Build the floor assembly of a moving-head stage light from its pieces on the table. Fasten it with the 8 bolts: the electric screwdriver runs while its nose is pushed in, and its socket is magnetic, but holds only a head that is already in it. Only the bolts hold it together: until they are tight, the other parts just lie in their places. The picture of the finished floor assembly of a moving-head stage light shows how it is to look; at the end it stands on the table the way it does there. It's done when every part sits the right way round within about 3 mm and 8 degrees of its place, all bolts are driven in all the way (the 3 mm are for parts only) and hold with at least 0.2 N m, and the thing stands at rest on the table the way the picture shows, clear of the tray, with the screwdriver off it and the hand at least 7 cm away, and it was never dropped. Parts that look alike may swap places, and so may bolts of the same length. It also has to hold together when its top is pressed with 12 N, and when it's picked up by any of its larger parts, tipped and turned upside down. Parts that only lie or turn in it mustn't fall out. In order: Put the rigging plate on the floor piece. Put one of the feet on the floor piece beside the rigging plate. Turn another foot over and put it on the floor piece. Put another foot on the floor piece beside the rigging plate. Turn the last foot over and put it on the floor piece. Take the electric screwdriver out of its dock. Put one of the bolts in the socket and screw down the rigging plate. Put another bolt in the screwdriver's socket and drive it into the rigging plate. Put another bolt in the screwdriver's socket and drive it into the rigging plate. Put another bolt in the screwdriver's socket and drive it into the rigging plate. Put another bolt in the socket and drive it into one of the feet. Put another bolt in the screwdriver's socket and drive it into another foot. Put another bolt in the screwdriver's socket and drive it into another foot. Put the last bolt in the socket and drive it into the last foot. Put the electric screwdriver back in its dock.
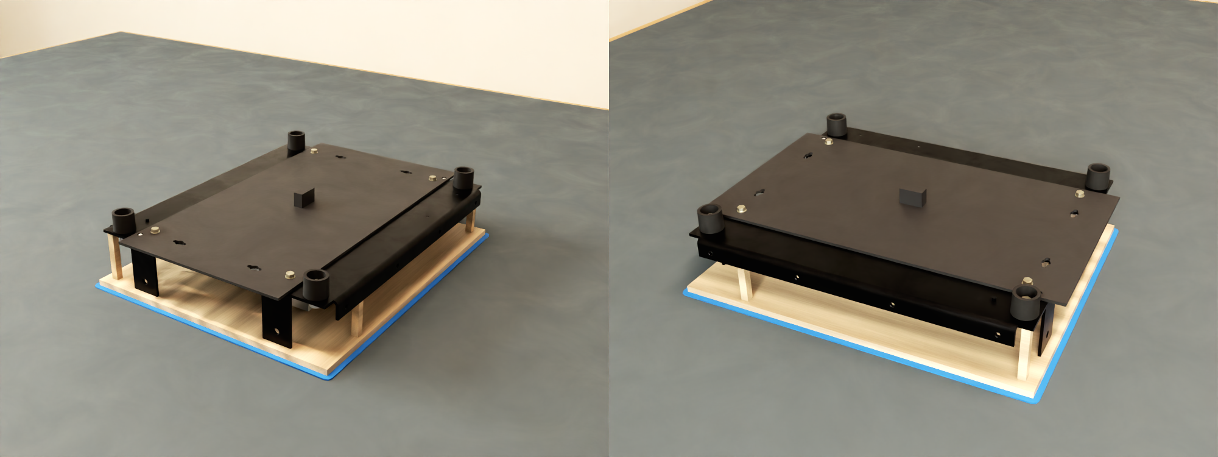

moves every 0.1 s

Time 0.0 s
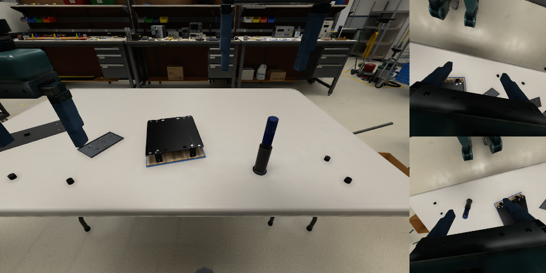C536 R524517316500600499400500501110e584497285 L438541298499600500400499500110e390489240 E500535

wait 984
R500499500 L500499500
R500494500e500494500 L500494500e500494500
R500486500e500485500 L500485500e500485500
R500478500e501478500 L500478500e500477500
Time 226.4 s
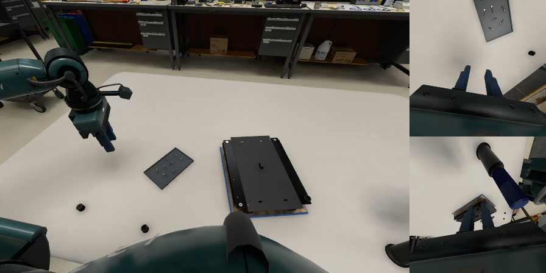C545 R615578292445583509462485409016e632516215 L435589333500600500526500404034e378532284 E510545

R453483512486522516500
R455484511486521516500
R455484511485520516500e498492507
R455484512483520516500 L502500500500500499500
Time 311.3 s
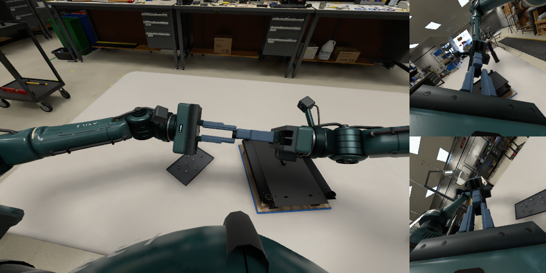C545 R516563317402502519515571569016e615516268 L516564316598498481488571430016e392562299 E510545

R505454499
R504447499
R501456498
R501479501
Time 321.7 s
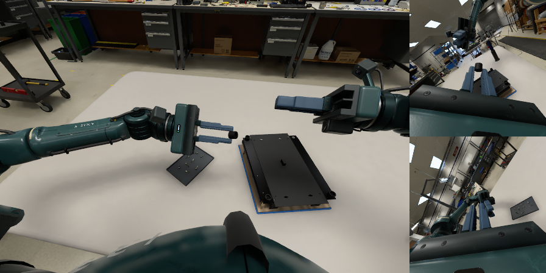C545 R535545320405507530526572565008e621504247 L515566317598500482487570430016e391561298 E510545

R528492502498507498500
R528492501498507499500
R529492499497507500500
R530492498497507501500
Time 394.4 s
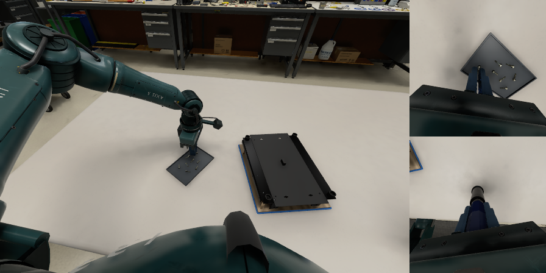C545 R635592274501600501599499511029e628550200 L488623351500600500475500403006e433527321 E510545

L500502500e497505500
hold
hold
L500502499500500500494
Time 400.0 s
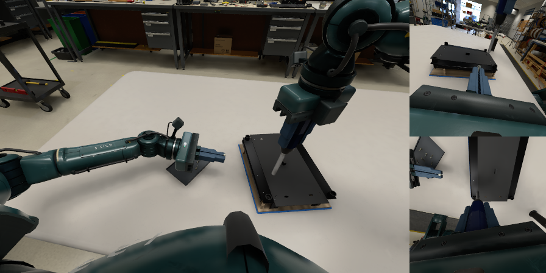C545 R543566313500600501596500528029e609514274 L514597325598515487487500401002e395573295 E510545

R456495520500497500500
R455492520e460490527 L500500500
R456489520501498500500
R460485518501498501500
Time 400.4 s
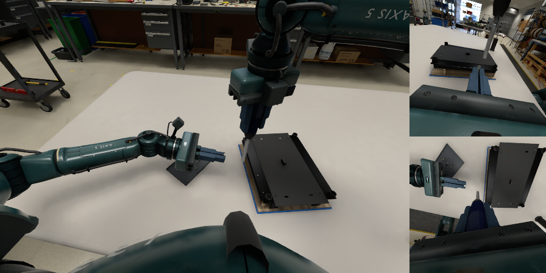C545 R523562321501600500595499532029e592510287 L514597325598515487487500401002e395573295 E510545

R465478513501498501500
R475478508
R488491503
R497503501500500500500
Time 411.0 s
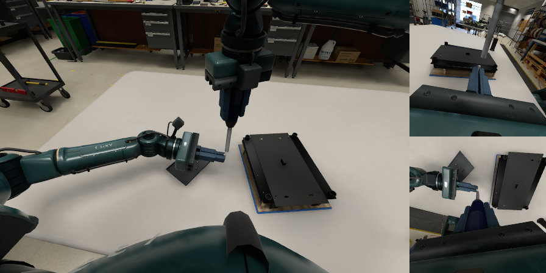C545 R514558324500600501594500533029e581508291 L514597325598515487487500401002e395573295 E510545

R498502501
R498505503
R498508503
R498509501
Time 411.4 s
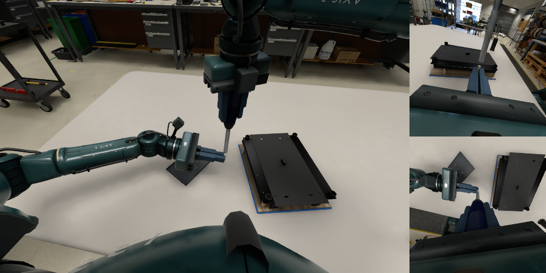C545 R513560325500600501594500533029e580509292 L514597325598515487487500401002e395573295 E510545

R499507500
R500504499
R500502499
R500501500
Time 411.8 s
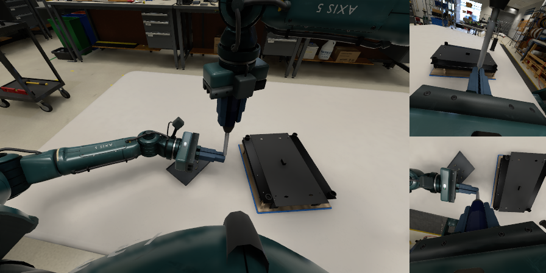C545 R513562325500600501594499533029e580510292 L514597325598515487487500401002e395573295 E510545

hold
R501500499
R501499500
R501499501500503500500
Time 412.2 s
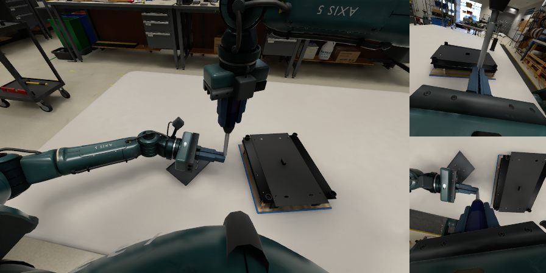C545 R513563325500600501594500533029e581510292 L514597325598515487487500401002e395573295 E510545

R500499501500515500500
R499500501500526500500
R500500500500531499500e497491497
R501500500501531499500
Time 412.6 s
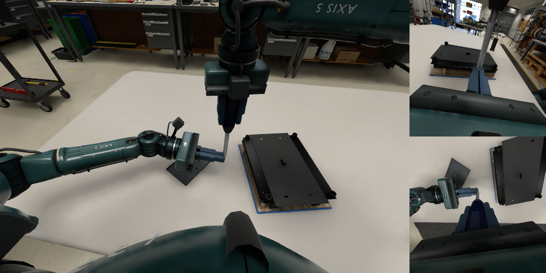C545 R513563325500600500600500500029e580508292 L514597325598515487487500401002e395573295 E510545

R501499500501527500500
R502499501501518499500
R501500501500495499500
R500500501500474499500
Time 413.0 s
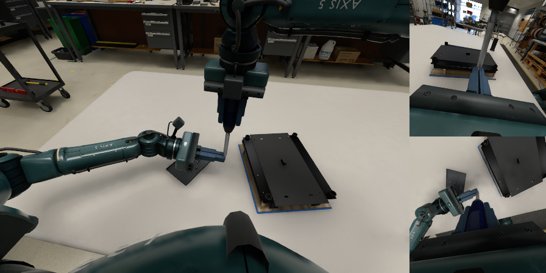C545 R514562325500600500598500480029e580507291 L514596325598515487487500401001e395573295 E510545

R500500500501465499500
R500500500501463500500
R500500500501463500500
R500500501501465500500
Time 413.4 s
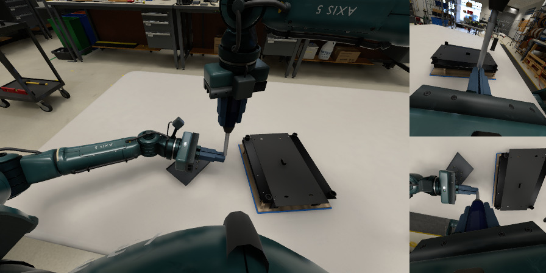C545 R513562326500600501594500534029e580510292 L514596325598515487487500401001e395573295 E510545

R500500501500466500500
R500500501500468500500
R500500500501469500500e501502501
R500500500501474500500
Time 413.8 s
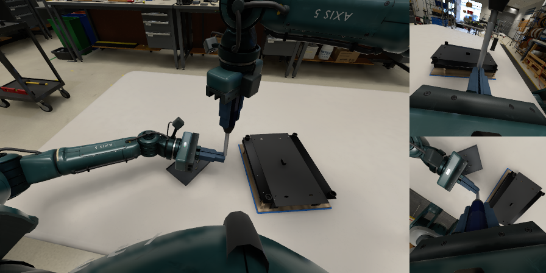C545 R513563326500600500571500571029e581513293 L514597325598515487487500401002e395573295 E510545

R500500500501492500500
R499500500501507500500
R499500500
R500500500500503500500
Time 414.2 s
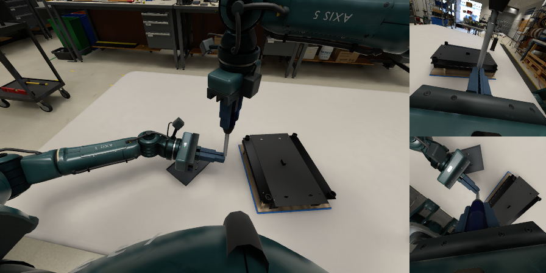C545 R513563326500600501564500577029e580513293 L514597325598515487487500401002e395573295 E510545

hold
hold
R500500500501500500500
L500499500500500499500
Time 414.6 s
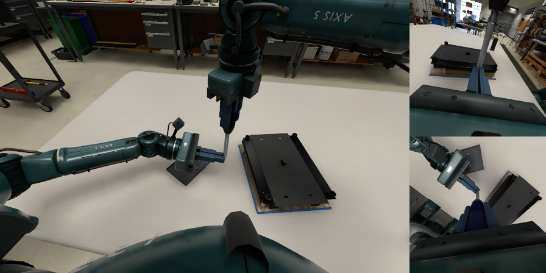C545 R513563326500600500565500576029e581513293 L514597325598515487487500401002e395573295 E510545

hold
hold
hold
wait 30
L500499500500500500514
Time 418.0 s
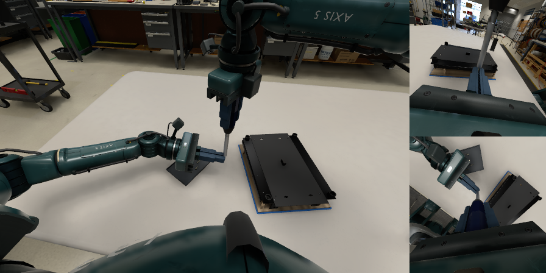C545 R513563326500600501565500576029e581513293 L514597325598515487487500401002e395574295 E510545

L500499500500500500508
hold
hold
L498501500
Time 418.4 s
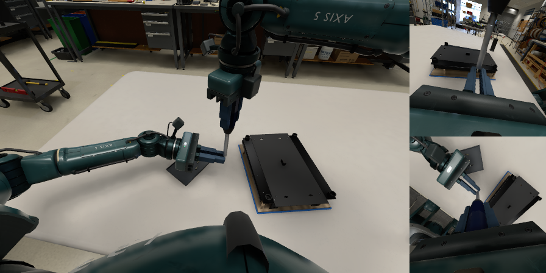C545 R513564326500600501565499576029e581513293 L514597325598515487487500401010e395573295 E510545

L493500501
L490499502499500502500
L489501502497499506500
L491504502494499511500
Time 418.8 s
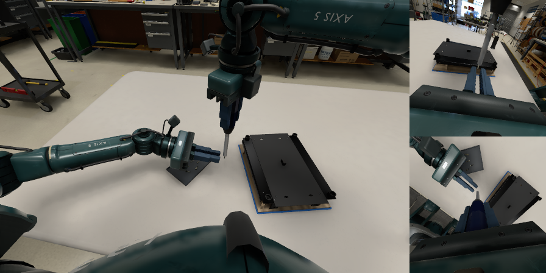C545 R513564326500600501565499576029e581513293 L509597325597521488488496401010e393571295 E510545

L494509503492498516500
R502499499 L496513505490496520500
R509500497500498500500 L495516506490495521500
R518500495500496501500 L495517507491494521500
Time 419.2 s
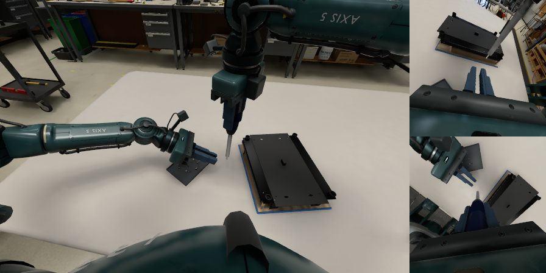C545 R515564325500600501564499577029e582513293 L508602327589543488496481402010e393558301 E510545

R527501492500493501500 L495516507491493521500e513464520
R535501489499490500500 L494515508492492521500
R541500488499487499500 L491515508492492521500
R542501488500485500500 L490514508492491520500
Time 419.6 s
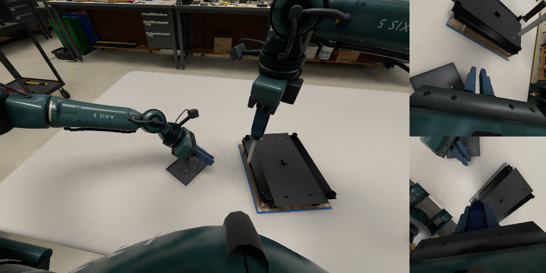C545 R529563321499600501552500585029e596515286 L504609331573568490515471406010e400542310 E510545

R543504488500484500500 L489513508494490520500
R543505489500484500500e533508474 L488512507495490521500e526465513
R542503489500484500500 L487510507495489521500e525471510
R543503488500483499500 L485508507496488520503e520483507
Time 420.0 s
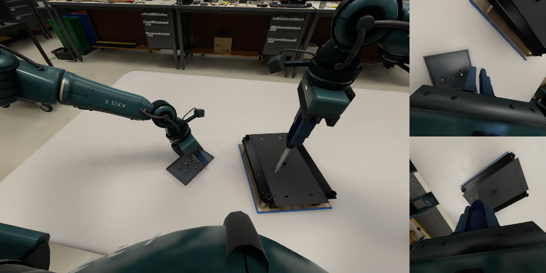C545 R551565315499600501526500597029e611519274 L498614335547588494542472414010e410528315 E510545

R544504488499483499500 L484507507497488520503e516491506
R542505489499485500500 L484504507498487520503e517492506
R540507489500486500500 L484504507498487520496e518494506
R538508488500487499500 L485503506499488519500
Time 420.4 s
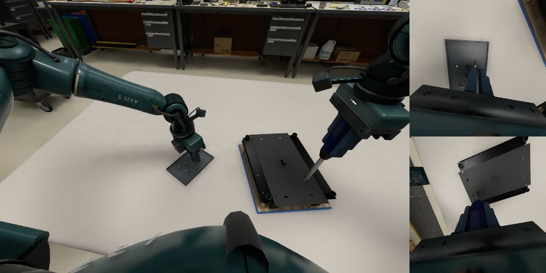C545 R569569309499600500503500600029e623525260 L491617338520598498564485425007e417526317 E510545

R536510487500489499500 L487502505500489516500e518493504
R529512489500492500500 L489501503501491513500e513499503
R515513494499495500500 L493501501501494509500
R504510498 L496501501501497506500e505503502
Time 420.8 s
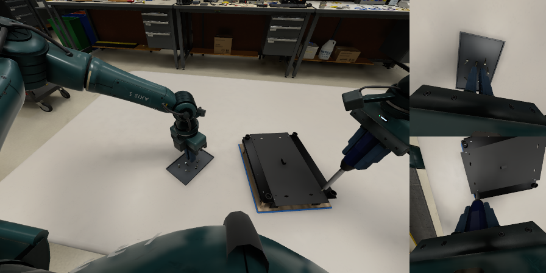C545 R579574306499600499492501600029e628529250 L487617339502600500574499433007e424523319 E510545

R500505500
hold
L500500499500500500500
hold
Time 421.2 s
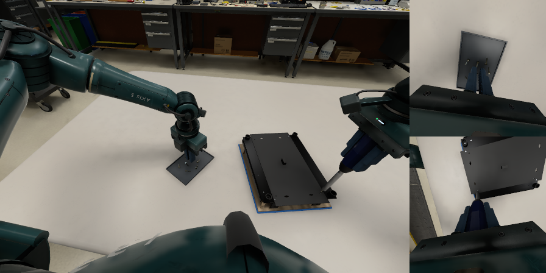C545 R579575306499600499492501600029e628529249 L487617339501600500574500433007e424524319 E510545

L500500500
hold
hold
hold
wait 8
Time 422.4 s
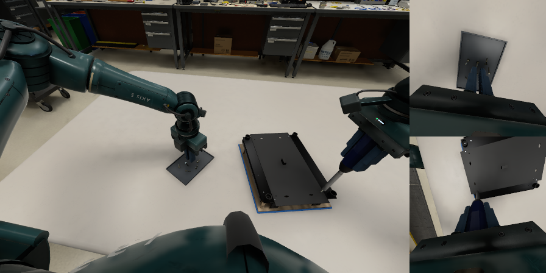C545 R579575306499600499493501600029e628529249 L487617339501600500574500433007e424524319 E510545

hold
hold
hold
hold
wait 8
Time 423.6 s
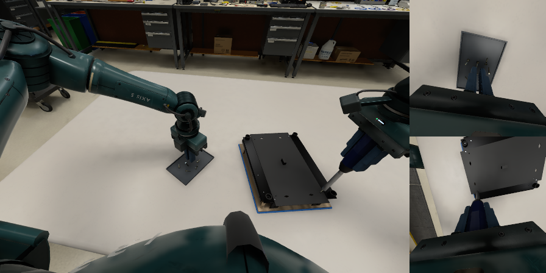C545 R579575306499600499493501600029e628529249 L487617339501600500574500433007e424524319 E510545

hold
hold
hold
hold
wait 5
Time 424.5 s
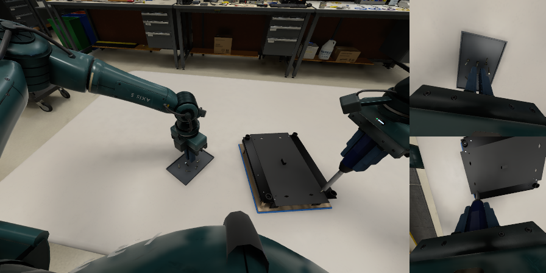C545 R579575306499600499493501600029e628529249 L487617339501600500574500433007e424524319 E510545

hold
hold
hold
hold
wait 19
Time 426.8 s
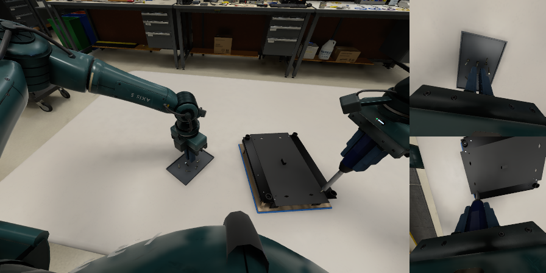C545 R579575306499600499493501600029e628529249 L487617339501600500574500433007e424524319 E510545

hold
hold
hold
hold
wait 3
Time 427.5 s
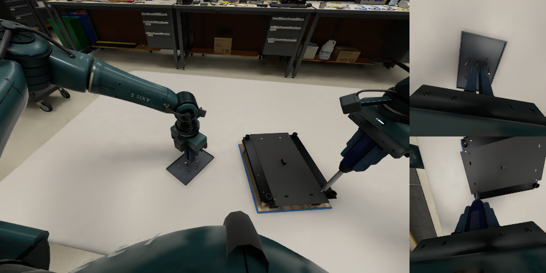C545 R579575306499600499493501600029e628529249 L487617339501600500574500433007e424524319 E510545

hold
hold
hold
hold
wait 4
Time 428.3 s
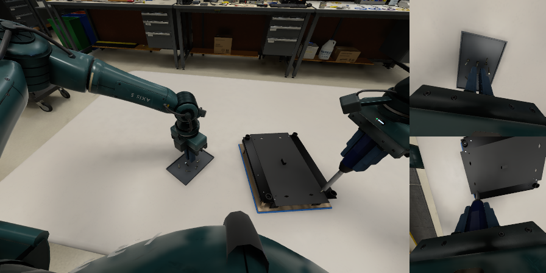C545 R579575306499600499493501600029e628529249 L487617339501600500574500433007e424524319 E510545

hold
hold
hold
hold
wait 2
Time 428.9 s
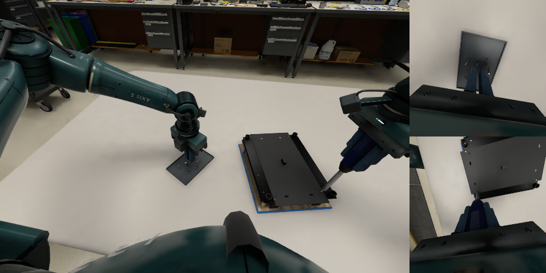C545 R579575306499600499493501600029e628529249 L487617339501600500574500433007e424524319 E510545

hold
hold
hold
hold
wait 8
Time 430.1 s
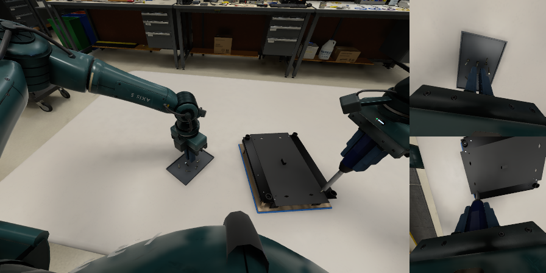C545 R579575306499600499493501600029e628529249 L487617339501600500574500433007e424524319 E510545

hold
hold
hold
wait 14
R499500499
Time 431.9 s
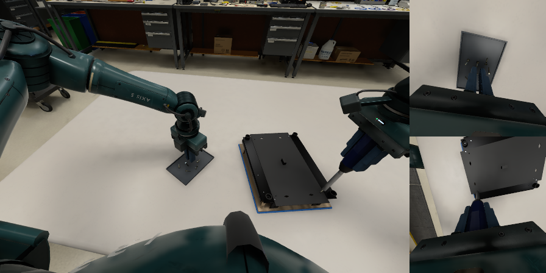C545 R579575306499600499493501600029e628529249 L487617339501600500574500433007e424524319 E510545

hold
R499501499
R499502499
hold
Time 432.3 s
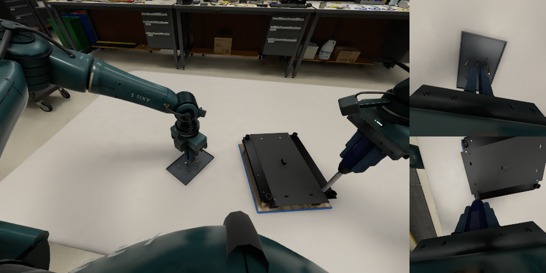C545 R578575305499600499493501600029e628530249 L487617339501600500574500433007e424524319 E510545

R500500500
R501500500
R500500501
R499500501
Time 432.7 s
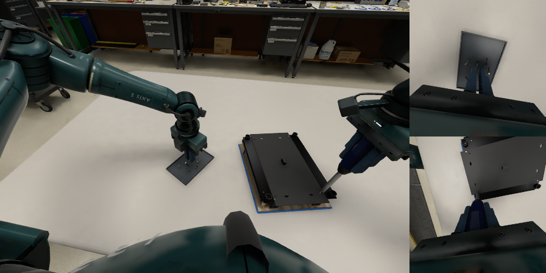C545 R578576305499600499493501600029e628530249 L487617339501600500574500433007e424524319 E510545

R499501500
hold
R500500499
R501500499
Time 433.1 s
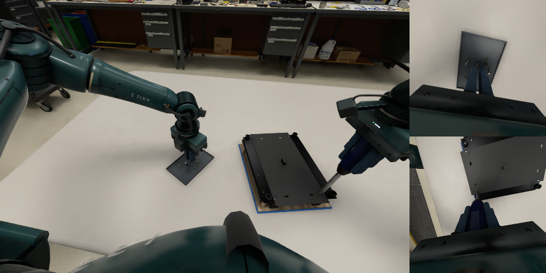C545 R578576305499600499493500600029e628530249 L487617339501600500574500433007e424524319 E510545

R501500500
hold
R500500500500500500500
R499501500
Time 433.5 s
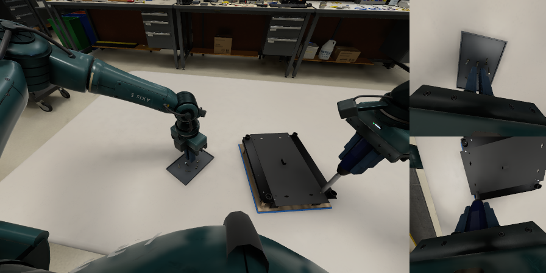C545 R579577305499600500493500600029e629530249 L487617339501600500574500433007e424524319 E510545

hold
hold
hold
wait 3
Re500531506
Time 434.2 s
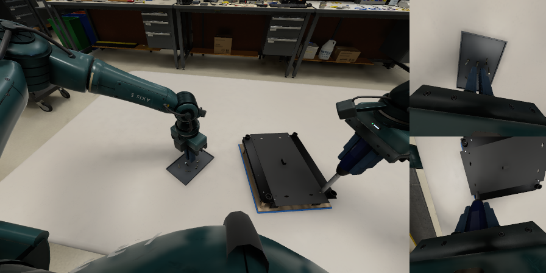C545 R578577305499600500492500600029e628530249 L487617339501600501574500433007e424524319 E510545

hold
hold
hold
hold
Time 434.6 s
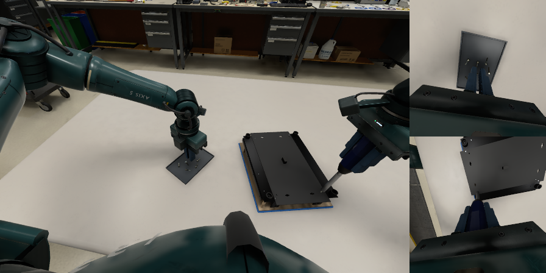C545 R578576305499600500493500600029e628536251 L487615339501600500574500433007e424523319 E510545

hold
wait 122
R500501500
R500504500
R500505500
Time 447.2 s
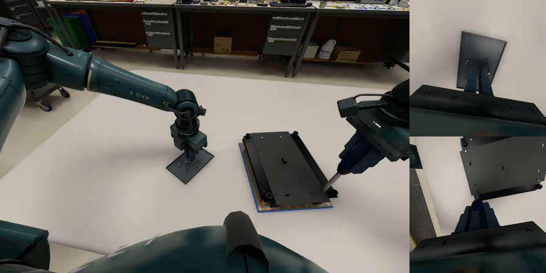C545 R578576305499600499492500600029e628537251 L487615339501600500574500433007e424523319 E510545

R500505500
R500506500
hold
hold
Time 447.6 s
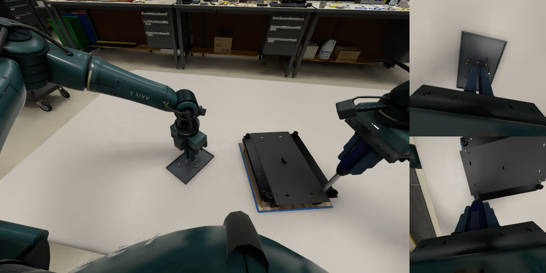C545 R579577305499600500492500600029e628537251 L487615339501600501574500433007e424523319 E510545

hold
Re500508500
R500505500 Le499500500
Re500503499
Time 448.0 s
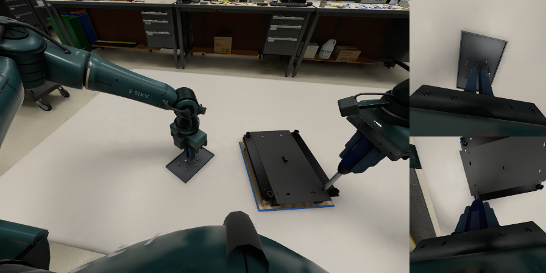C545 R579576306499600499492500600029e629537252 L487615339501600500575500434007e424523319 E510545

R500504500 L500501501500502500500
L499505501499504500500
R500504500 L499505502500506500500e503500502
R500505500e500502499 L499508501500508501500
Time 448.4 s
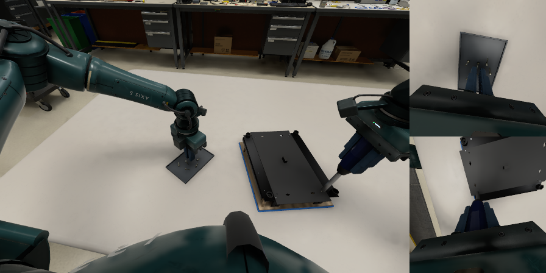C545 R579577306499600500492500600029e629538252 L487617340501600500571500429007e424524319 E510545

L499508501500507501500
L499507501500504501500
L499505501500502500500
L499507500
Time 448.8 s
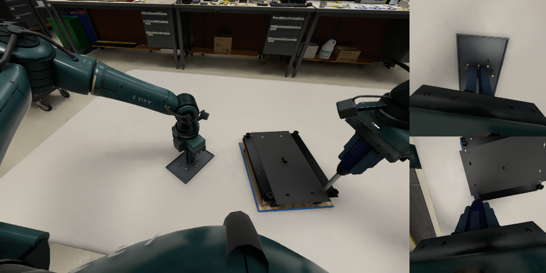C545 R579578306499600500492500600029e629539252 L487619340500600500566500425007e425526319 E510545

R500505500
hold
L500502500500500500493
hold
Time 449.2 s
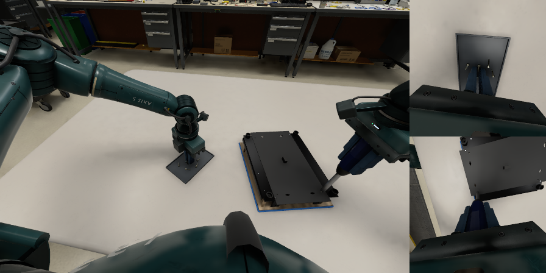C545 R579578306499600500492500600029e629539252 L486621340500600500565500424006e425527320 E510545

L500502501
R500505500
hold
hold
